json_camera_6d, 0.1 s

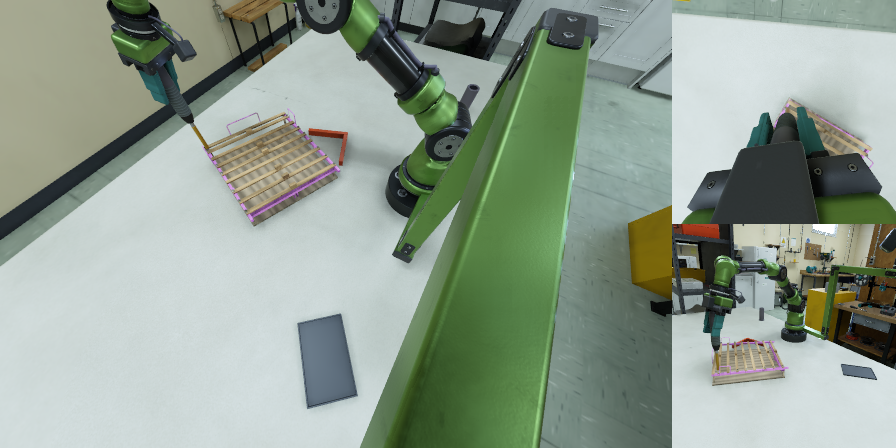R -382 -299 503, -31 38 87, 23 -86 46, 35. Camera 528, 0 -47 -88
{"arm": {"position": [-0.382, -0.299, 0.503], "rotation": [-0.924, -0.340, -0.176, 0.230, -0.860, 0.456], "gripper": 0.035}}

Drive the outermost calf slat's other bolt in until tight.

{"arm": {"position": [-0.382, -0.299, 0.502], "rotation": [-0.925, -0.333, -0.181, 0.221, -0.862, 0.456], "gripper": 0.000}}
